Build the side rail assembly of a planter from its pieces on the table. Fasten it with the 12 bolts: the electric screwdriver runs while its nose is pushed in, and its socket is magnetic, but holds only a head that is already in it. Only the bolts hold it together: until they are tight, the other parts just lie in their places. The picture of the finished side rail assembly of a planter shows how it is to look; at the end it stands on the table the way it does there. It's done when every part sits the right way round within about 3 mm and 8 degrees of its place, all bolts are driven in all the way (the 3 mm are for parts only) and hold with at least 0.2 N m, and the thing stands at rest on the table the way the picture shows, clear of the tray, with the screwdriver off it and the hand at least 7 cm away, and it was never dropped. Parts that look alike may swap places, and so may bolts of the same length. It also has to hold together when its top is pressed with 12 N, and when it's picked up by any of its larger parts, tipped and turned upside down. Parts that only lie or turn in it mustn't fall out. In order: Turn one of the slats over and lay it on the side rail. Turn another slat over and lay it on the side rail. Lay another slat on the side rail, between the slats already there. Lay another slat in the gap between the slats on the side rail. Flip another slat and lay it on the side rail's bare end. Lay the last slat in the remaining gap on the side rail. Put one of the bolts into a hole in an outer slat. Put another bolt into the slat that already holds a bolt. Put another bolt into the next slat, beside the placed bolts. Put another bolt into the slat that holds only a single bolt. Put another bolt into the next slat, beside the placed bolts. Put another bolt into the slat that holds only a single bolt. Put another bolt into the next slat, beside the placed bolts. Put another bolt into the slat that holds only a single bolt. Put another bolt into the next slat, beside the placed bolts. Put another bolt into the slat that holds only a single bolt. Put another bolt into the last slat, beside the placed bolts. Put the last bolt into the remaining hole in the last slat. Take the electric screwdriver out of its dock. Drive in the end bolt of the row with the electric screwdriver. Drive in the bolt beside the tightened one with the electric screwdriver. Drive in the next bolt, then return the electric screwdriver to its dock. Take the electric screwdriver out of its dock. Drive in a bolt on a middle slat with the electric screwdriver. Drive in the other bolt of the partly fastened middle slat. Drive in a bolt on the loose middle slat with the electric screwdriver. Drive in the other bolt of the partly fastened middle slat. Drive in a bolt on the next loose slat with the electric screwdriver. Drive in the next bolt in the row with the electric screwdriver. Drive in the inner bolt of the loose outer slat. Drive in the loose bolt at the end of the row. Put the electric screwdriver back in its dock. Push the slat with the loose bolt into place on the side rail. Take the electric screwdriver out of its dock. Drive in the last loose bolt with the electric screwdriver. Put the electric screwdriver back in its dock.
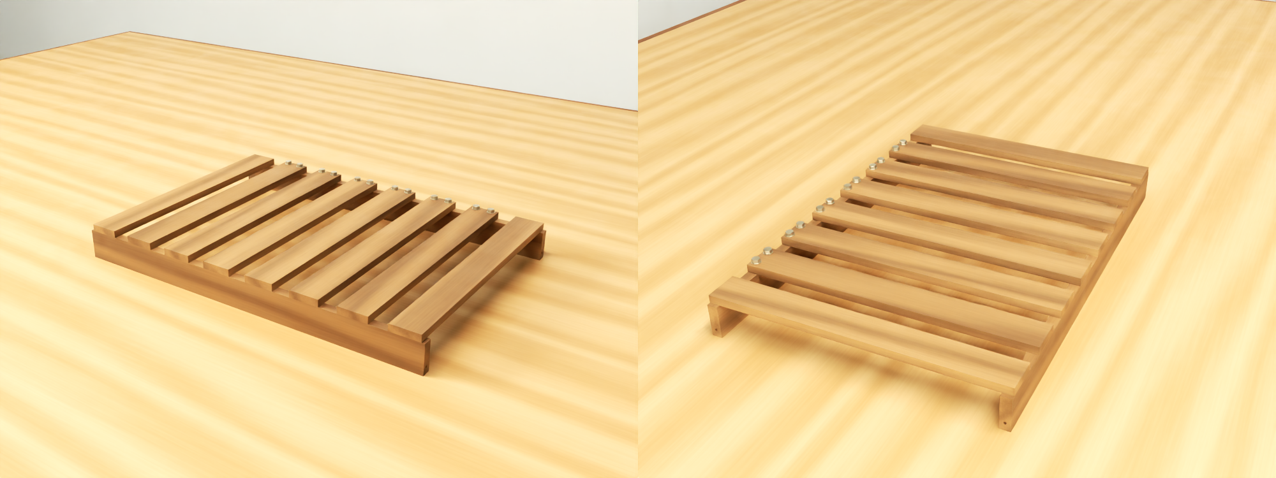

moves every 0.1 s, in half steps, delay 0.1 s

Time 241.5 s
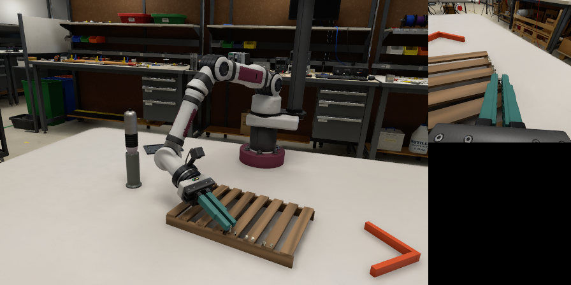C518 R514596396563534430425503434006

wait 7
R499502499
R499504499
R500506500
R500506500
hold
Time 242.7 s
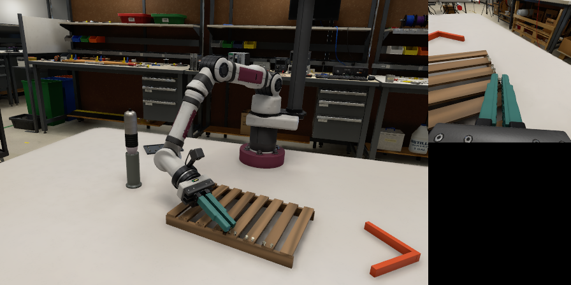C518 R514597396563534430425503434006

hold
hold
hold
hold
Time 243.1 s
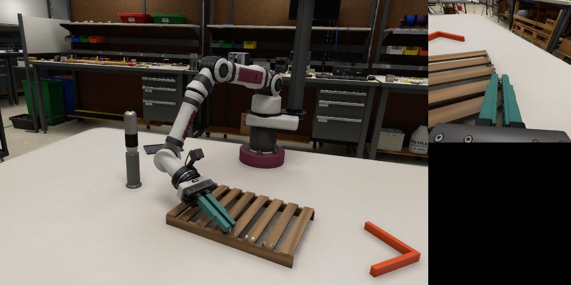C518 R514597396563534430425503434006

hold
hold
hold
hold
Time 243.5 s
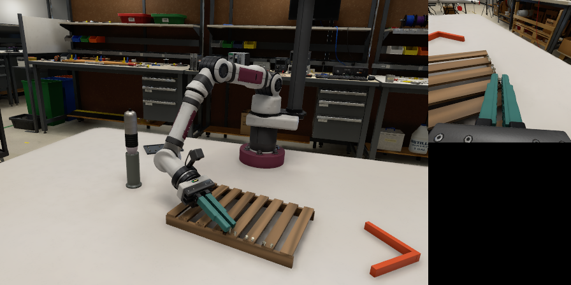C518 R514597396563534430425503434006

R499500499
R499498499
hold
hold
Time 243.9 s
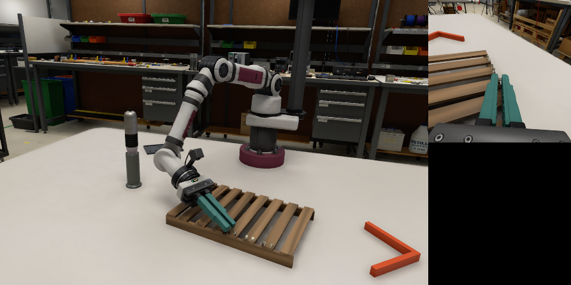C518 R514596396563534430425503434006

R500502500
R500504500
hold
hold
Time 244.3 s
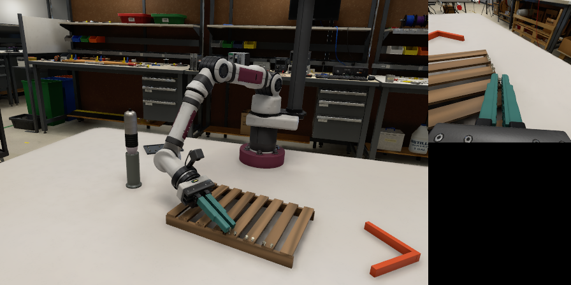C518 R514597396563534430425503434006

hold
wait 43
R500502500
R500506500
R500506500500500500506
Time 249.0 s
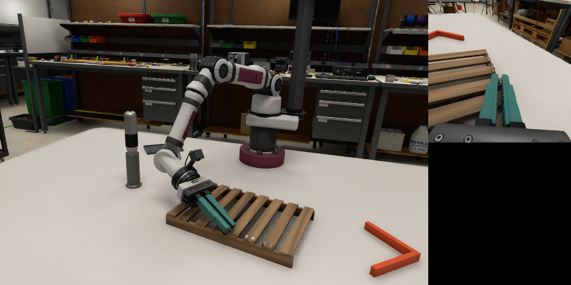C518 R514598396563534430425503434006

R500504500
hold
hold
R500494503
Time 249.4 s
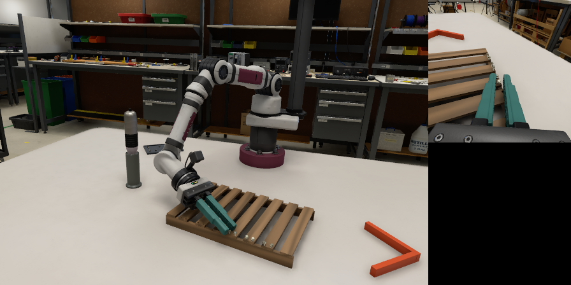C518 R514598396563534430425503434012

R499482504
R493476513501502504500
R482478533503508511500
R471484556505512518500
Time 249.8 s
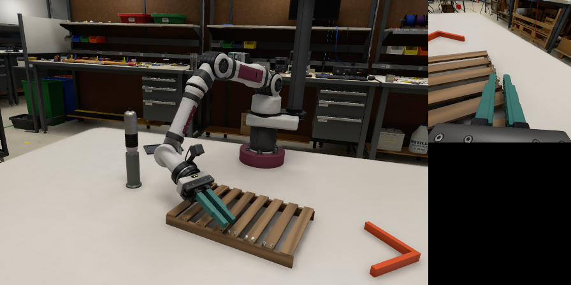C518 R511593402557539428422499437012

R466490575506514525500
R462496591509516528500
R459498600512516528500
R458500601515516528500
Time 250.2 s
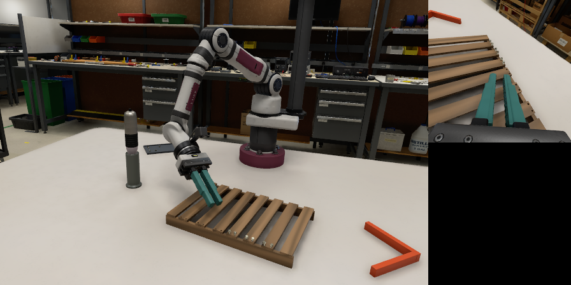C518 R502592422538554424416485448012

R459502597516516527500
R458504593517514525500
R456502591520514525500
R455500593522514524500
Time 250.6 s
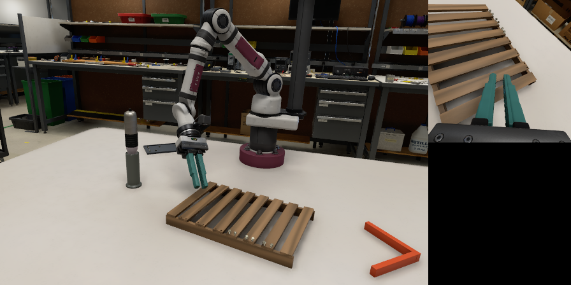C518 R494592440519566428414476455012

R455502595523512519500
R456504597524512518500
R459506600526512519500
R459506600527512518500
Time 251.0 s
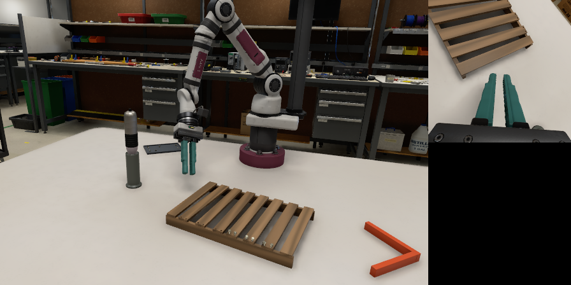C518 R483592464500580440414470459012

R458508595527512515500
R456510597528512511500
R456510600530512509500
R455512601530510509500
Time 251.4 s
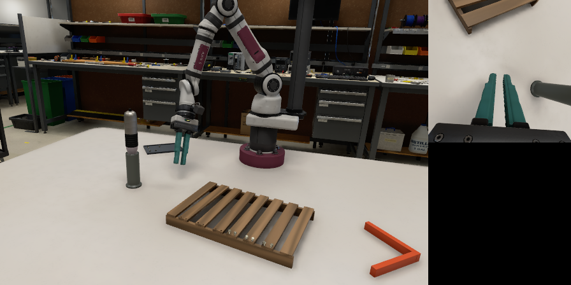C518 R475594483490589455413470460012

R452512601530510507500
R451510600530510504500
R452508598530510501500
R453510597531510500500
